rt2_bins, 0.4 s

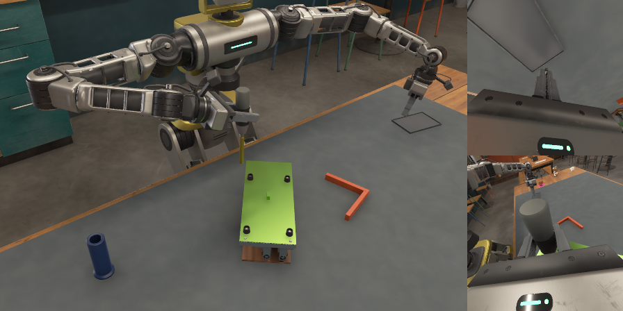R 335 -152 283, 18 92 -34, 98 -19 0, 33. L 358 545 59, -11 -22 -97, 45 -88 15, 2. Base. Camera 998 -710 785, -64 50 -59, 61 79 1

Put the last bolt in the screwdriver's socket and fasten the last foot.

0 125 123 129 128 128 130 202 126 53 133 93 109 69 255 128 128 128
